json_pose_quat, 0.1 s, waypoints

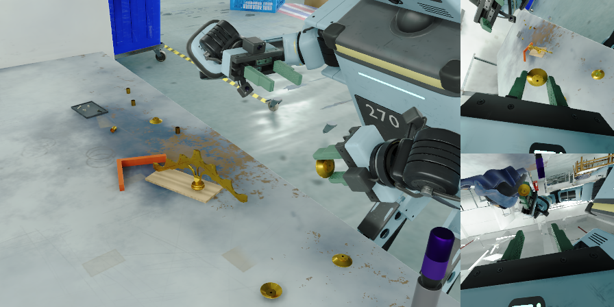R 416 -50 1116, -1 99 -10, -100 -1 -3, 55. L 444 118 1028, 0 -89 -46, -41 42 -81, 40. Base. Camera 975 624 1442, -48 -73 -48, -84 55 1
{"right": {"position": [0.416, -0.050, 1.116], "rotation": [0.478, -0.534, 0.516, 0.469], "gripper": 0.055}, "left": {"position": [0.444, 0.118, 1.028], "rotation": [0.112, 0.180, -0.835, 0.508], "gripper": 0.040}, "base": [0.000, 0.000, 0.000]}

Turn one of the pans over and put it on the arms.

{"right": {"position": [0.414, -0.040, 1.124], "rotation": [0.494, -0.512, 0.505, 0.489]}, "left": {"position": [0.437, 0.096, 1.047], "rotation": [0.100, 0.143, -0.814, 0.554], "gripper": 0.000}}
